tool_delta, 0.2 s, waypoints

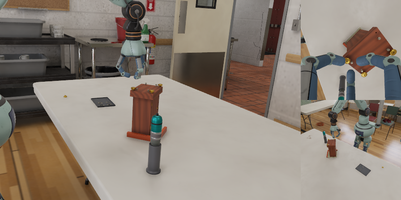R -50 253 1109, 5 100 7, 100 -4 -7, 26, tips 0 -21 133, 18 10 133, -18 10 132. Base. Camera 494, 2 29 96, 100 -6 0

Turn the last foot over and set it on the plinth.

R501499500500500500501t500500500i500500500m501500500 B510524500
